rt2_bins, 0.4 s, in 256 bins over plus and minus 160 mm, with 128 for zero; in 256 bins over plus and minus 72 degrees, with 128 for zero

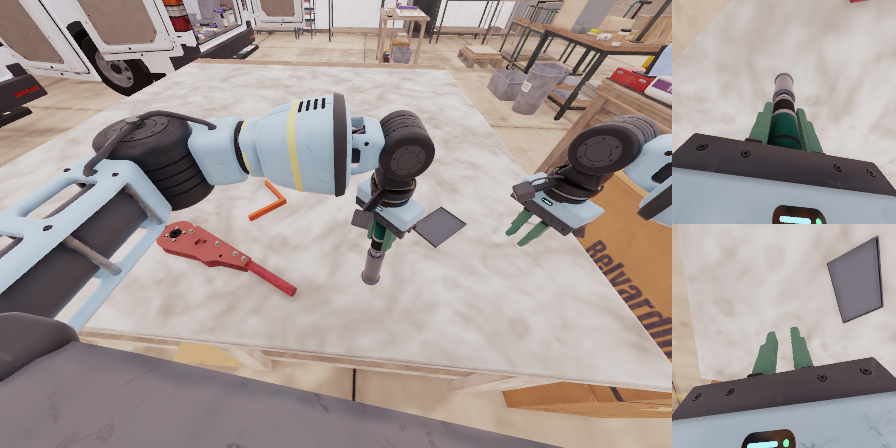R 554 -319 152, 0 1 -100, 85 53 0, 19. L 486 -26 161, 0 0 -100, 66 75 0, 30. Base. Head 10 49. Camera 198 13 528, 64 11 -76, 17 -98 0

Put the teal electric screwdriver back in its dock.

0 128 128 128 128 128 128 210 128 128 120 128 128 128 255 128 128 128 128 128
